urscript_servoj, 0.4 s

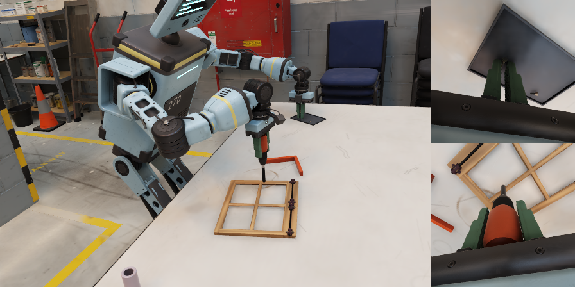R joints 99 38 -69 101 -101 103 70, 512 -196 176, 0 1 -100, -21 -98 0, 38. L joints 67 68 -53 79 -99 79 87, 469 521 16, -2 -10 -99, 99 -16 -1, 7. Torso joints 419. Base. Camera 908 -1286 755, -42 81 -42, 91 41 -11
servoj([1.7200, 0.6712, -1.1959, 1.7544, -1.7627, 1.7942, 1.2275]) # right
rq_move(167) # right
servoj([1.1725, 1.1806, -0.9251, 1.3779, -1.7225, 1.3745, 1.5197]) # left
rq_move(238) # left
set_torso([0.419])
set_base([0.000, 0.000, 0.0000])

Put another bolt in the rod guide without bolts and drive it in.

servoj([1.7212, 0.6712, -1.1950, 1.7554, -1.7614, 1.7958, 1.2286]) # right
rq_move(255) # right
servoj([1.1703, 1.1830, -0.9250, 1.3819, -1.7214, 1.3742, 1.5214]) # left
rq_move(245) # left
